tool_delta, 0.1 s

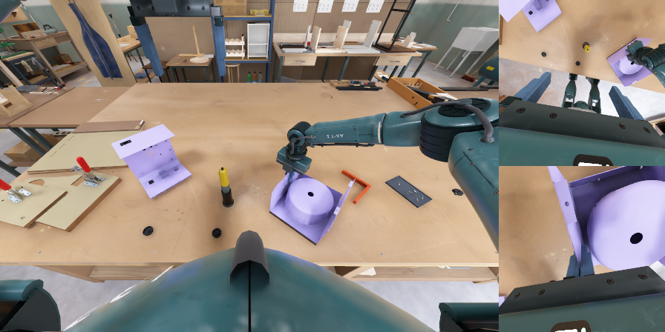R 155 504 420, 0 100 1, 77 0 -64, 1. L -112 97 350, 0 100 0, 100 0 0, 110. Base. Head 0 46. Camera 619, 0 72 69, 100 0 0

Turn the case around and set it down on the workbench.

R500501499498500500499 L499500500 E500499
